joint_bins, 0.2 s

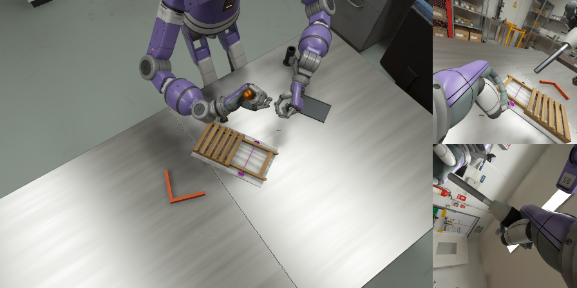R joints 30 39 -8 99 -21 46 3, 537 -186 325, 92 34 20, -40 78 48, 0, tips 36 65 102, 20 37 70, 6 35 70, -9 32 64. L joints 59 28 -59 96 55 -33 54, 486 -88 127, -19 -77 -61, -97 24 1, 0, tips 18 -41 105, 19 -53 107, 7 -44 68, -10 -42 59. Torso joints 458. Base. Camera 899 -590 1100, -39 22 -89, 55 84 -3

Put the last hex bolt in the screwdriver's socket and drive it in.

125 144 138 141 133 110 143 0 128 128 128 129 127 128 128 128 128 128 128 128 139 124 119 129 97 101 124 1 128 130 129 127 127 128 128 129 130 128 129 130 128 128 128 128
